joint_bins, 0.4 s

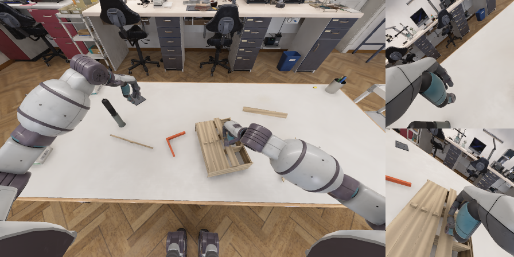R joints 36 53 -44 132 19 -71 56, 542 -173 106, 6 6 -100, 99 11 7, 0, tips 25 45 133, 28 68 135, 9 56 79. L joints 50 52 -24 111 50 -77 20, 706 331 244, 0 0 -100, -98 21 0, 21, tips 21 -37 153, 30 -78 155, 6 -79 155. Torso joints 513. Base. Camera 166 1 714, 59 1 -81, 2 -100 0

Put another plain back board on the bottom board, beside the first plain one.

127 128 128 128 127 129 128 0 128 128 128 128 128 128 128 128 128 128 128 128 128 128 128 128 46 128 128 128 128 128 128 128 128 128 128 128 128 128
